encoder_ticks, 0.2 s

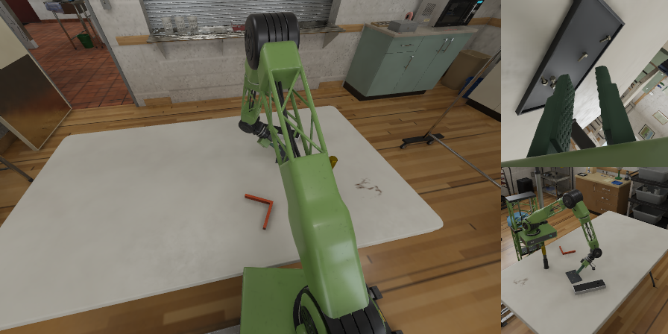R joints -17 52 104 -53 62 20, 804 48 37, -9 -76 -65, 65 -54 54, 24. Torso joints 587. Base. Head 2 48. Camera 19 197 747, 67 2 -74, 3 -100 0
1856,2638,3235,1447,2755,2273,24,587,0,0,2048,2070,2593

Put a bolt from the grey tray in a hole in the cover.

1847,2649,3255,1420,2796,2158,24,587,0,0,2048,2070,2593
